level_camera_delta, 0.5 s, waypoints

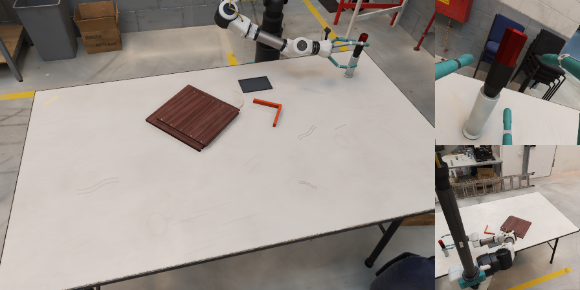R 667 869 1344, 99 11 8, 7 10 -99, 120, tips 0 -67 199, 57 33 200, -57 33 200. Base. Camera 1783, 1 76 66, 100 -1 0

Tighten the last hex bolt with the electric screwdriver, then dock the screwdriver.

R439474495500500500501t500500500i500500500m500500500 B500500500
